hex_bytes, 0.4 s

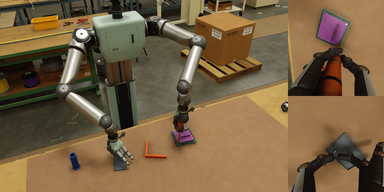R -225 1162 975, 2 100 0, 85 -1 -52, 6, tips 0 -13 129, 23 101 130, 0 11 131, -23 103 129. L 171 1038 1066, -5 100 6, 52 7 -85, 22, tips 0 18 145, 23 8 142, 0 -22 147, -23 8 141. Base. Camera 1190, -3 59 81, 100 5 0

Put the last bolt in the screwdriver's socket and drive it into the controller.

800800800800800800F36800800800800800800800800800800800800800800800800800800F24800800800800800800800800800800800800800800800
